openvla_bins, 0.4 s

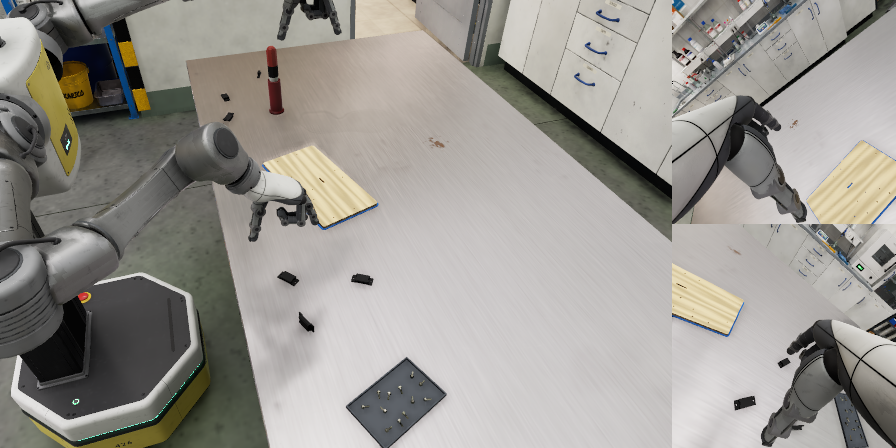R -100 4 947, 0 74 67, 95 -21 23, 74, tips 9 -10 133, 17 112 134, 6 47 80, -10 43 71. L -55 -410 1053, 0 74 67, -95 21 -22, 74, tips 9 10 133, 16 -112 134, 7 -47 80, -11 -44 71. Base. Camera 794, 0 -74 -67

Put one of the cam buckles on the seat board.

131 140 136 136 107 113 135 130 138 128 128 114 129 128 128 128 128 128 128 114 126 147 126 134 132 137 130 118 129 128 141 129 128 128 128 128 128 128 128 128 128
